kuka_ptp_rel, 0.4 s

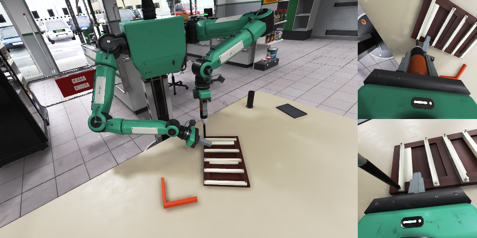R joints 31 26 -69 96 -148 27 7, 533 68 23, 43 74 -52, 86 -50 0, 0. L joints 97 28 -112 114 88 -70 158, 483 72 199, 1 0 -100, 95 -31 1, 36. Torso joints 693. Base. Camera 1122 -288 643, -79 28 -55, 40 91 -11

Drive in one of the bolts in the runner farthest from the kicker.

L: PTP_REL {A1 -0.24, A2 -0.02, A3 -0.13, A4 -0.17, A5 -0.25, A6 0.15, A7 -0.07}
L: GRIP(25.9)
